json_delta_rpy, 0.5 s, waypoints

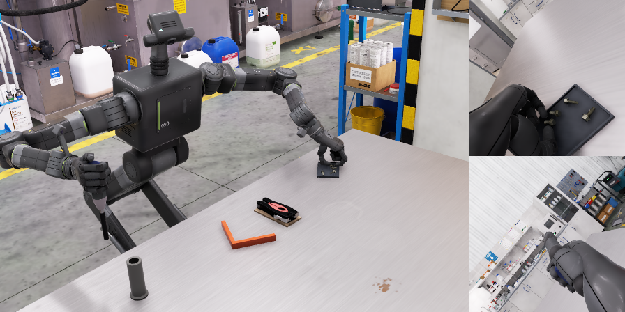R 490 -495 343, 77 63 9, 62 -77 15, 0, tips 54 100 78, 22 45 81, 5 43 80, -11 42 79, -29 51 80. L 529 373 2, 6 3 -100, -90 -42 -7, 6, tips 17 -32 106, 18 -62 107, 6 -43 74, -10 -40 66, -21 -39 59. Base. Camera 1614 -1186 973, -64 63 -44, 72 70 -5

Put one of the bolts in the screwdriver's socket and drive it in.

{"right": {"position": {"x": -0.1, "y": -0.1, "z": 0.1}, "rotation": {"roll": -0.3, "pitch": 0.3, "yaw": 0.0}, "thumb": {"thumb_x": 0.7, "thumb_y": 0.1, "thumb_z": 0.0}, "index": {"index_x": 0.1, "index_y": -0.1, "index_z": -2.7}, "middle": {"middle_x": 0.0, "middle_y": 0.8, "middle_z": -4.0}, "ring": {"ring_x": -0.1, "ring_y": 0.0, "ring_z": -2.7}, "little": {"little_x": 0.1, "little_y": -0.4, "little_z": -0.8}}, "left": {"position": {"x": 0.4, "y": 0.6, "z": -2.5}, "grip": 0.03, "thumb": {"thumb_x": 0.0, "thumb_y": -2.0, "thumb_z": -1.0}, "index": {"index_x": 0.0, "index_y": 2.0, "index_z": -1.0}, "middle": {"middle_x": 0.0, "middle_y": 0.0, "middle_z": -1.0}, "ring": {"ring_x": 0.0, "ring_y": -0.8, "ring_z": -0.2}, "little": {"little_x": 0.0, "little_y": 0.0, "little_z": -1.0}}}
